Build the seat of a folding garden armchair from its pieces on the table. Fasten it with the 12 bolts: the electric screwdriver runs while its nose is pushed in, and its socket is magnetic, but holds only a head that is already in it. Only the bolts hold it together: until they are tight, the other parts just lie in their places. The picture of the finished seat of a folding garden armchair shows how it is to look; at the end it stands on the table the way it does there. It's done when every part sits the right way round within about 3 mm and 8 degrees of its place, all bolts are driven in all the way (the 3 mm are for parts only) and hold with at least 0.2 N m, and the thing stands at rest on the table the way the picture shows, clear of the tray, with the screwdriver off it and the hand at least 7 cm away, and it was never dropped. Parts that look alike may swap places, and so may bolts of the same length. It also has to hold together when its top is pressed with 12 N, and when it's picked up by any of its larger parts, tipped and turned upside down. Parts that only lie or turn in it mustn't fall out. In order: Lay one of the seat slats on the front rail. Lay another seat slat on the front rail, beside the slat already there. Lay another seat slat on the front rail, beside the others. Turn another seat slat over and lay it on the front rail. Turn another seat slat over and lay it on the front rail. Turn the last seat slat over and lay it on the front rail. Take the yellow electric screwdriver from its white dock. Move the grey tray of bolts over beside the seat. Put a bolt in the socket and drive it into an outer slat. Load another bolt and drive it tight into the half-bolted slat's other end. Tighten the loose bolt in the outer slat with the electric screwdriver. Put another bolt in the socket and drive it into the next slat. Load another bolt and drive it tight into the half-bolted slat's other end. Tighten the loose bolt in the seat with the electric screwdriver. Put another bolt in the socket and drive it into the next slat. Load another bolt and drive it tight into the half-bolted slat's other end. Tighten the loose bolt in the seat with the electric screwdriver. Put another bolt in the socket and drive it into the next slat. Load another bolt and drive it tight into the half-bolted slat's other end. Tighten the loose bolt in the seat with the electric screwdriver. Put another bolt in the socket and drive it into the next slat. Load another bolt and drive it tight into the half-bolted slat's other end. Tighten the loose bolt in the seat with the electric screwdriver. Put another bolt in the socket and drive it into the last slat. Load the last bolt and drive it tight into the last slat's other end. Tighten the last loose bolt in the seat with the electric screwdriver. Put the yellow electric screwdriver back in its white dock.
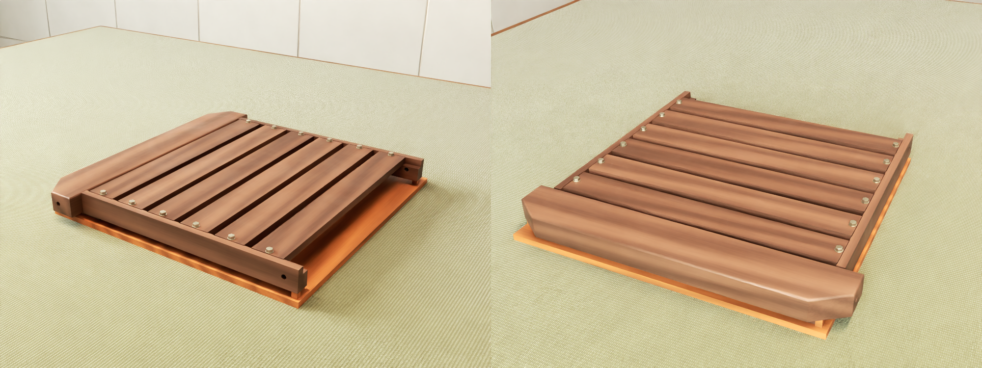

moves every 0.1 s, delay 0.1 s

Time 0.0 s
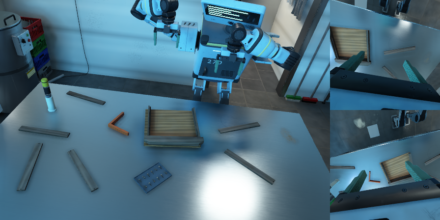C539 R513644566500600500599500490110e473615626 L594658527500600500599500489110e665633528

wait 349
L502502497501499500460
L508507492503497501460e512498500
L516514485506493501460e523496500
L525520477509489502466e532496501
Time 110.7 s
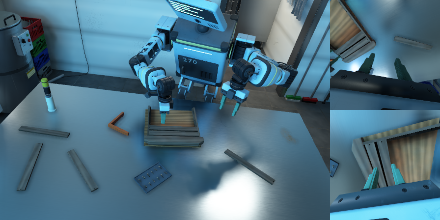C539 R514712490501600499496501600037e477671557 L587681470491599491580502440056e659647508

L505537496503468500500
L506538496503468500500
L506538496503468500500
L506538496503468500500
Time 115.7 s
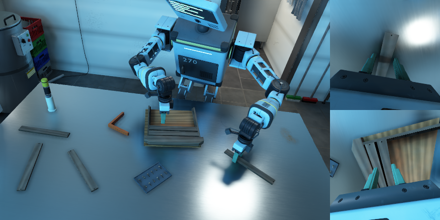C539 R514712490501600499496501600037e477671557 L609735450499600500569501572048e658669509

L500500500500500500467
L500500500
hold
hold
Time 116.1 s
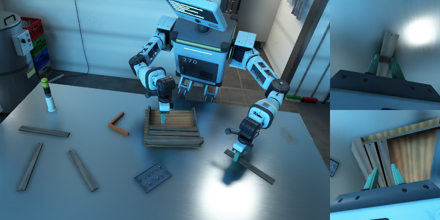C539 R514712490500600499496501600037e477671557 L609735450500600500569501572030e658669509

hold
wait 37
R496498502500503500500 L500497500
R489492506500509499500 L500488500
R480484510499516498500 L499479501500501500500
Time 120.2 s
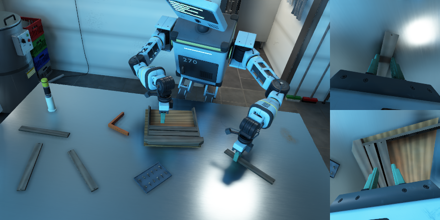C539 R512711491501600499502501600037e475671558 L609734450499600500569501572030e658668509

R470476514498524498500e467487515 L496472502500503500500e502485498
R464471517498530498500e461479519 L490470505500509499500
R461468519499532497500e461476522 L479470511500518499500
R461468519499532497500e465478524 L469476517500526500500
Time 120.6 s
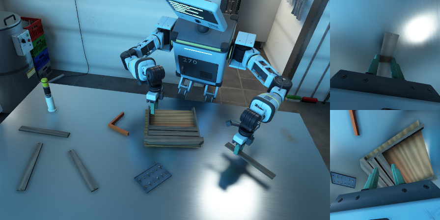C539 R495698499503600495547503588037e460664566 L603720454500600499582500558030e658662508

R461468520499532497500e467477526 L463485520500531500500
R462468521498533497500 L462493522501533500500
R463469522498533497500e472478530 L463499523501534500500
R464468522498533497500 L463499523500533500500
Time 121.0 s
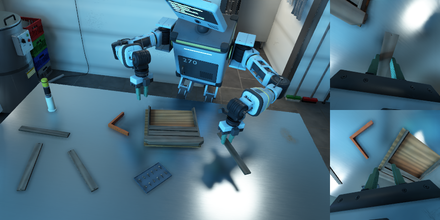C539 R481686507504599491579503561037e447655578 L589717462500600500598500519030e652661506

R464467522499533497500e479481528 L463500525500533500500
R468472521499530497500 L464501526500533500500
R474476517499523498500e487484522 L465499525500533501500
R483484511499516499500e491484517 L466499526500533500500
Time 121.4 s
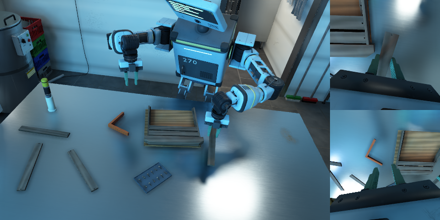C539 R468674516503599487597500523037e439648589 L574717473499600499595500470030e645661504

R492493505500508499500 L466501527500533500500e478499496
L467502528500533500500
L468498527500533501500
L470501529500533500500
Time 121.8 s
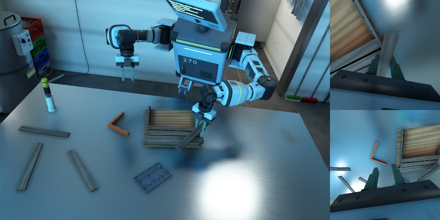C539 R466672517503599486599499516037e438645592 L560717485499600500569500428030e635662503

L469500529500533500500
L469501529500533500500e474498499
L471504529500533500500
L475506526500529500500
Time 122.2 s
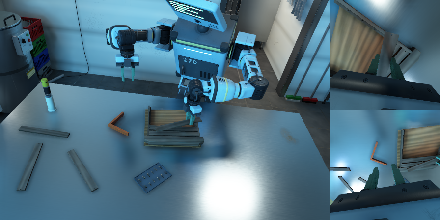C539 R466672517503599487599499516037e438646591 L547718498499600500526500404030e624662502

L482510520500522500500
L489510512500513501500
L495506506501506501500
hold
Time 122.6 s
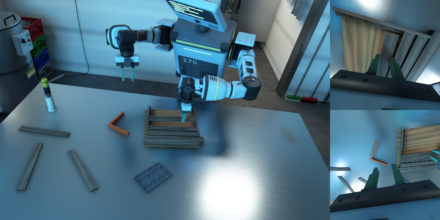C539 R466672517503599486599499516037e438646591 L542722504499600500504500400030e619664503

L500500500500500500500
hold
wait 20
L502502500
L504506500499500502500
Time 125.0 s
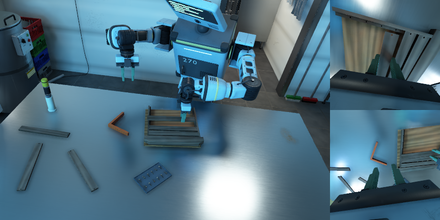C539 R466672517503599486599499516037e438646591 L542722504499600500504500400030e619664503

L506509500499500503500
L505509501499500503500
L503508500
L501507500
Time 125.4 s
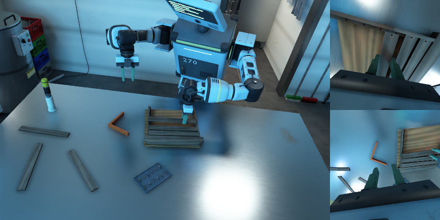C539 R466672517503599486599499516037e438646591 L544725504495600499504499400030e623666503

L502506500
L503503500
L504501500
hold
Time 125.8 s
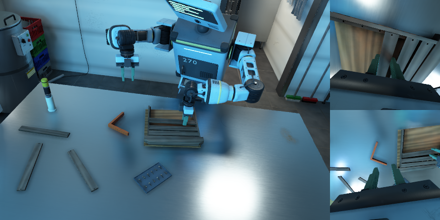C539 R466672517503599487599499516037e438646591 L545727504495600499504499400030e624667503

L501502500500500498500
L501503500500500497500
L501504500500500497500
L501504500500500498500
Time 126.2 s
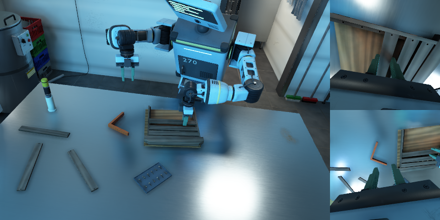C539 R466672517503599487599499516037e438646591 L545728504499600499503499400030e622667503

L500503500500500498500
hold
R500500500
hold
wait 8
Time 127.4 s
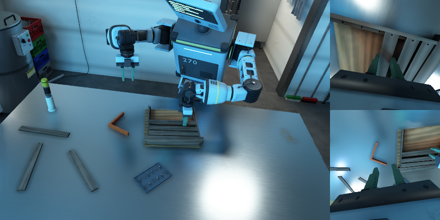C539 R466672517503599486599499516037e438646591 L545728504500600499503499400030e621667503

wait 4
L500502500500500500514
L500502500500500500506
hold
L500500500
hold
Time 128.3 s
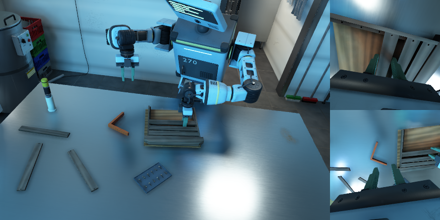C539 R466672517503599487599499516037e438646591 L545729504500600499503499400036e622668503

L494499500498500500500
L486498500495500499500e484494501
L476497499491500499500
L469497499488501500500
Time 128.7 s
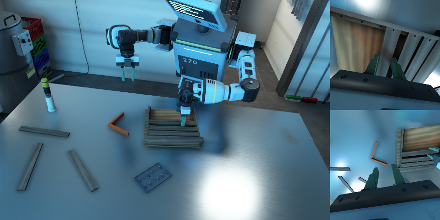C539 R466672517503599487599499516037e438645591 L538728504501599489503489401036e615666504

L470498500489501500500
L475497499491500500500
L485498497494500500500
L494499495
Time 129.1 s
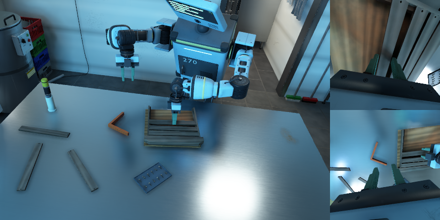C539 R466672517503599487599499516037e438646591 L529727503501598479502479402036e604665506

L500500493
L501500493
L501500495
L500500496
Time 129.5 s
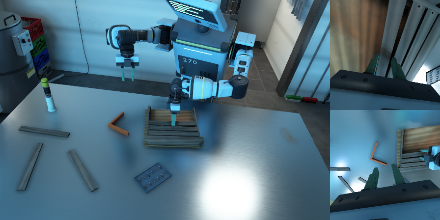C539 R466672517503599487599499516037e438646591 L529727501501598478502478402036e605665506

hold
hold
L500496500
L501491501
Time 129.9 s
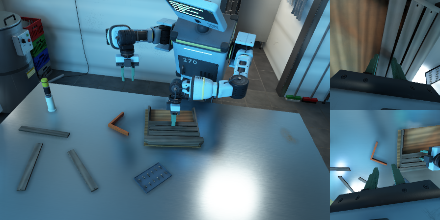C539 R466672517503599487599499516037e438646591 L529727500500598478502478402036e605664506

L508485501503500500500
L517483501507500500500e518489494
L525479501510500500500
L529476501511500500500
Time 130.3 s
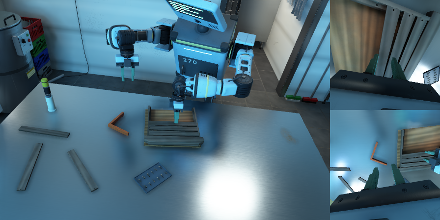C539 R466672517503599487599499516037e438646591 L535719500500599487502487401036e612660504

L527479501510500500500
L521485500508500500500
L511492500505500500500
L504497500
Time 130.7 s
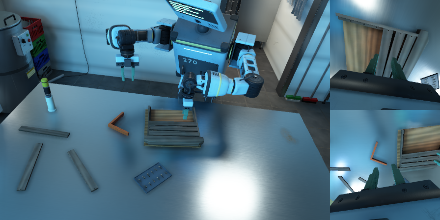C539 R466672517503599486599499516037e438646591 L544712501500600498502498400036e621659503

L500499500501500500500
L500500500
hold
hold
hold
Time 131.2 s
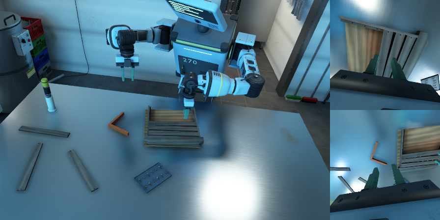C539 R466672517503599487599499516037e438646591 L544712501500600499502499400036e621659503

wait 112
B502498502
B506492508
B511485514
B516479520
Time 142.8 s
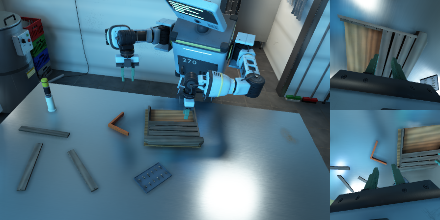C539 R464672513503599486598499519037e435646587 L543712498500600499505499400036e620659502

B520474525
B524470529
B526468532
B527466533
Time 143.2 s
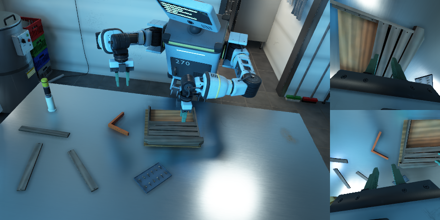C539 R459672500504599487597499526037e424646571 L539712492500600499513499401036e615659502

B527466534
B526467532
B524469530
B522473526
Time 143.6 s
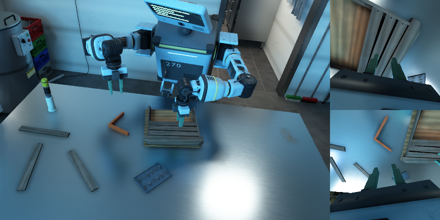C539 R455672483506599487594499535037e413646551 L535712483500600499522499402036e610659500

B518478522
B513484516
B507490510
hold
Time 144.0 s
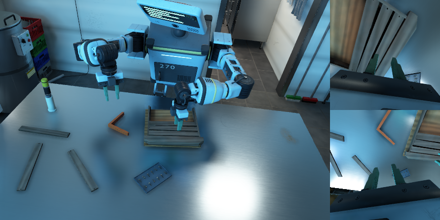C539 R453672474506599488592499540037e408646540 L533712478500600499527499404036e607659499

hold
hold
hold
hold
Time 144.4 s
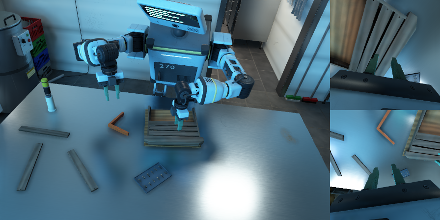C539 R453672475506599488592499540037e408646540 L533712478500600499527499404036e607659499

hold
hold
hold
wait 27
R497503500500503500520
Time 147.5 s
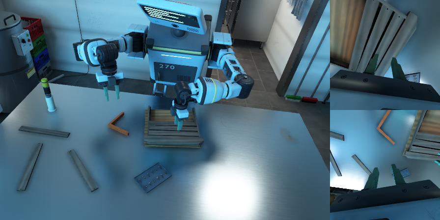C539 R453672475506599488592499540037e408646540 L533712478500600499527499404036e607659499

R491508499501509500500
R484516498501517499500
R477523498501524498500
R473528498502529498500
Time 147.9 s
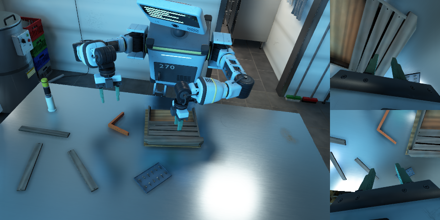C539 R448677474505599488597498523057e405649542 L533712478500600499527499404036e607659499

R470529499502531499500
R470529499502532499500
R469529499502532499500e491508511
R469530499502532499500
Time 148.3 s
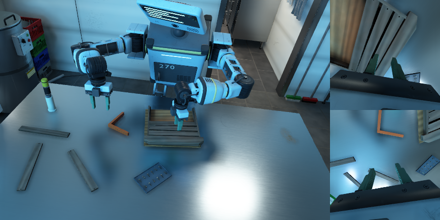C539 R436689474502599490597496477057e401654547 L533712478500600499527499404036e607659499

R469530499502532498500
R469530500502532498500
R470530501502531499500
R470529502502531499500
